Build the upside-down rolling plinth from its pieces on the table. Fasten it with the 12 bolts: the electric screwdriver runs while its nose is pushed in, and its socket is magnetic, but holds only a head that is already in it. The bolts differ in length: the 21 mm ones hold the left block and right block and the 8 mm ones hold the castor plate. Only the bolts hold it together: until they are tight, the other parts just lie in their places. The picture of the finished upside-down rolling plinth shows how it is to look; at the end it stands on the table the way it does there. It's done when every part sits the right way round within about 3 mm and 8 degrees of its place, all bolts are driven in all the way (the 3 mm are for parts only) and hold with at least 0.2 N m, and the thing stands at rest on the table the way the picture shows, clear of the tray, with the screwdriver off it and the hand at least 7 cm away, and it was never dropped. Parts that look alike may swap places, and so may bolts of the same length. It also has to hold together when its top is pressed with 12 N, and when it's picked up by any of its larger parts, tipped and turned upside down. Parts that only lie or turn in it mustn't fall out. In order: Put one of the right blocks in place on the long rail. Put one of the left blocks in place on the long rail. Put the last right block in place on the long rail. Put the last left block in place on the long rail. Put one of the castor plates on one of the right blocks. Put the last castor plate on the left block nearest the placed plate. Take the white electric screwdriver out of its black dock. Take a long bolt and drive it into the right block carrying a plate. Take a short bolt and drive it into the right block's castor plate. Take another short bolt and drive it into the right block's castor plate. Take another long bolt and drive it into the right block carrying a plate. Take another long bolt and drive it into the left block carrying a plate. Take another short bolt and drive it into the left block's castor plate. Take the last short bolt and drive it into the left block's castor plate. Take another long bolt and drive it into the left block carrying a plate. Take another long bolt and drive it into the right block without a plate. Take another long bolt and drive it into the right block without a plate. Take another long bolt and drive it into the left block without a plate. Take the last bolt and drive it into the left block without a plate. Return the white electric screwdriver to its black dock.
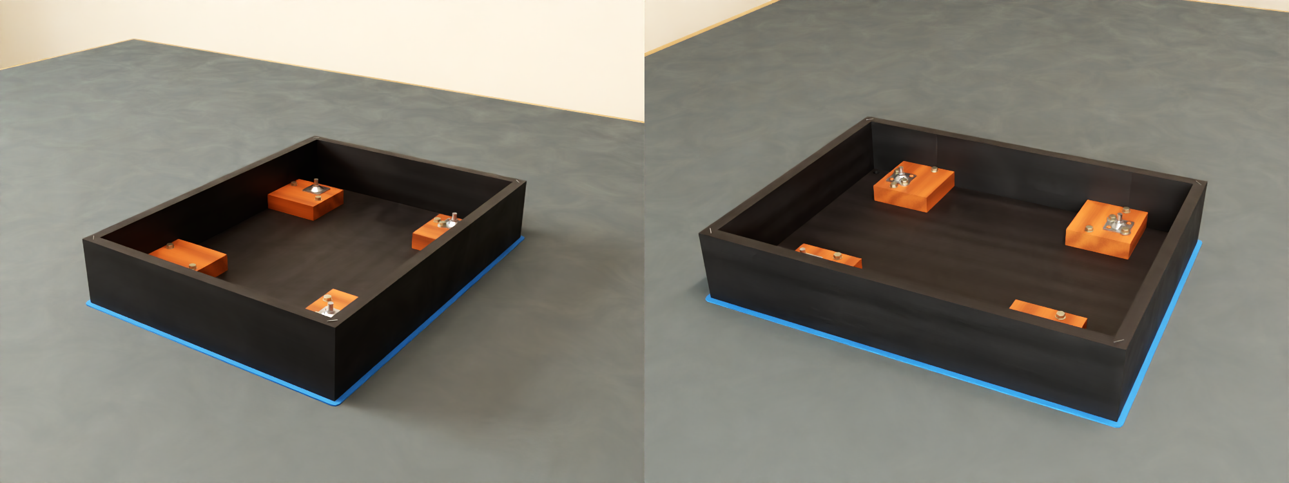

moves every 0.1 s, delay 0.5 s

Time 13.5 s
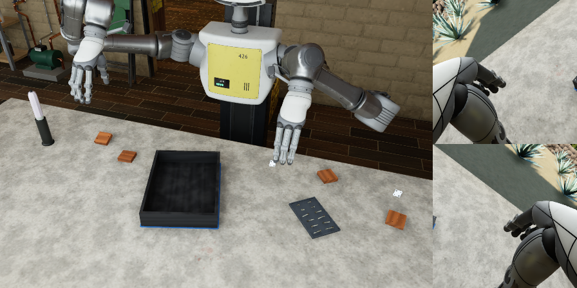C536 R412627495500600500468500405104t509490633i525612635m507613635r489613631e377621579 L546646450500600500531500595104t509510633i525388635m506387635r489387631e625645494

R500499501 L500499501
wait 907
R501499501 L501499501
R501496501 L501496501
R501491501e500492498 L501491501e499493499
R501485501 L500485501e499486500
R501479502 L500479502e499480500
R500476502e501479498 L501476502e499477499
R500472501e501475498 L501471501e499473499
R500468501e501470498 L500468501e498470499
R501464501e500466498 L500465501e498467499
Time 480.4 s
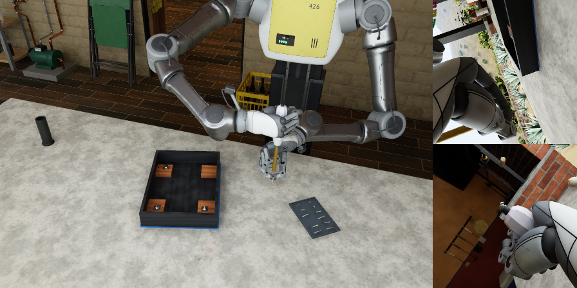C536 R557629468587497550550497413000t523565614i522543570m506543570r489539565e457616537 L544681458489532406599503489000t519455622i520444623m507452570r489455562e654679528

Ri500506493 Lt502495499
Lt502495499
Lt502495499
Rm501508494 L500505501t502496498
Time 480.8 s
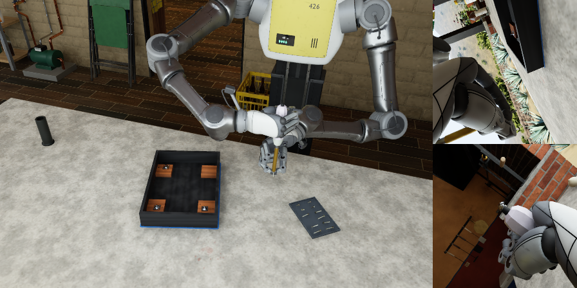C536 R557629468587497550550497413000t523565614i522543570m506543570r489539565e457616537 L544677458489530405599501489000t519455622i520444623m507452570r489455562e654678526

L500511501t502496498
Ri501506493 L501514501t502496498
L501514501t502495498
L500509501t502495498
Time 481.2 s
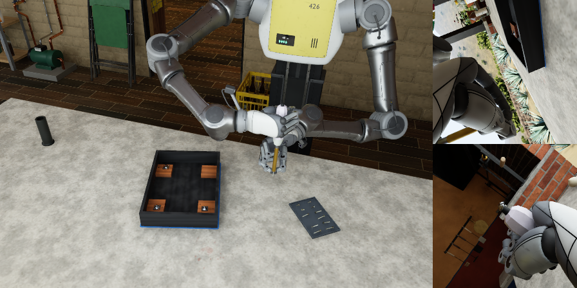C536 R557629468587497550550497413000t523565614i522544570m506543570r489539565e457616537 L544676458489530405599501489000t519455623i520444624m507452570r489455562e654678526

Li500503499
hold
Rm499507494
hold
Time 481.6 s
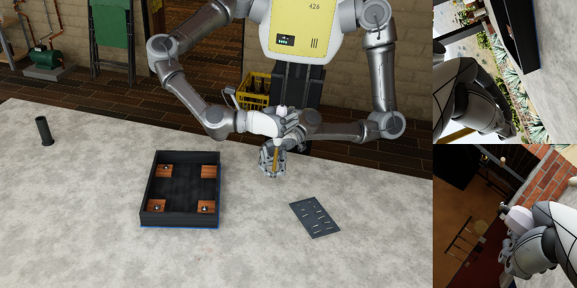C536 R557629468587496550550497413000t523565614i522544570m506543570r489539565e457617537 L544681458490530405599501489000t519454622i520445623m507452570r489455562e654679528

Lm500500501r500500501
hold
hold
Lm500500501
hold
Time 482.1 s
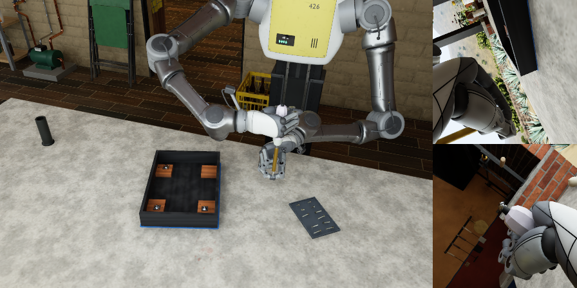C536 R557629468587497550550497413000t523565614i522544570m506543570r489539565e457616537 L543683458489530405599501489000t519454622i520445623m507452570r489455562e653679529

hold
hold
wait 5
Rm501508495
hold
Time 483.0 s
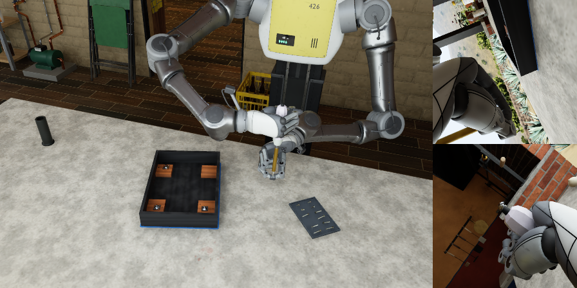C536 R557629468587497550550497413000t523565614i522544570m506543570r489539565e457616537 L543683458489530405599501489000t519454622i520445623m507452571r489455563e653679529

hold
hold
Rr499508494
hold
Rm499507494
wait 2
Rr500507493
hold
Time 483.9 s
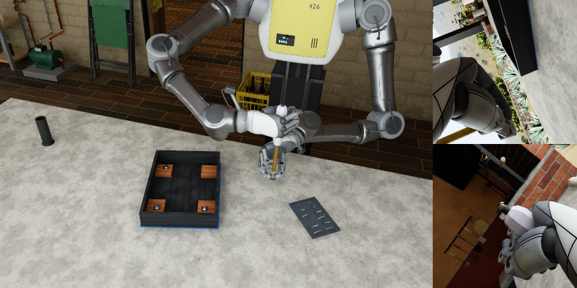C536 R557629468587497550550497413000t523565614i522544570m506543570r489539565e457616537 L543683458489530405599501489000t519454622i520445623m507452571r489455563e653679529

hold
hold
Rr499507492
hold
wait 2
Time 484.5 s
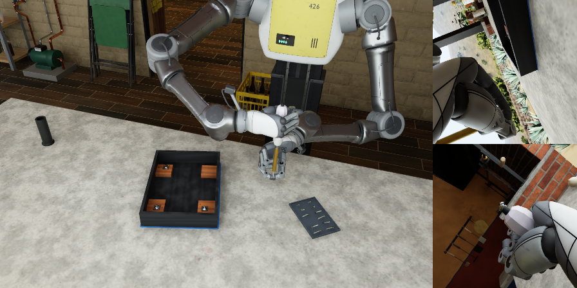C536 R557629468587497550550497413000t523565614i522544570m506543570r490540565e457616537 L543683458489530405599501489000t519454622i520445623m507452571r489455563e653679529

hold
Rm501507494
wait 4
Rm500507494
hold
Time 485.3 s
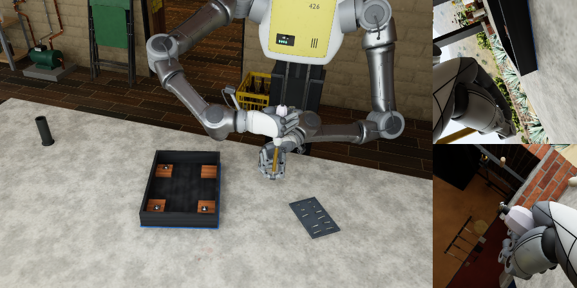C536 R557629468587497550550497413000t523565614i522544570m506543570r489539565e457616537 L543683458489530405599501489000t519454622i520445623m507452571r489455563e653679529

hold
hold
Rm499507494
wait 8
Rm500508494
hold
